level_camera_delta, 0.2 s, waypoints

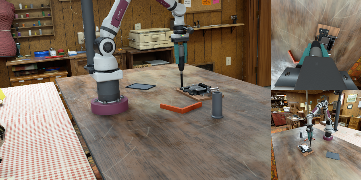R 209 279 1610, 0 100 -1, 91 0 42, 32. Camera 450, -2 25 97, 100 7 0

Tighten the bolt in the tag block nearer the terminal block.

R507498506500500500468
